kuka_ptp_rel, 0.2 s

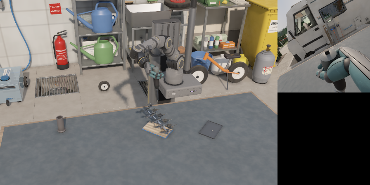R joints 55 33 5 57 66 71 0, 537 -288 1120, 49 80 -35, 82 -56 -12, 0, tips 12 31 104, 18 46 104, 4 40 103. Torso joints 429. Base. Camera 1820 -800 1843, -82 25 -52, 28 96 1

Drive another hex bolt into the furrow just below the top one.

PTP_REL {A1 0.32, A2 0.02, A3 0.24, A4 2.48, A5 0.64, A6 -0.95, A7 -2.11}
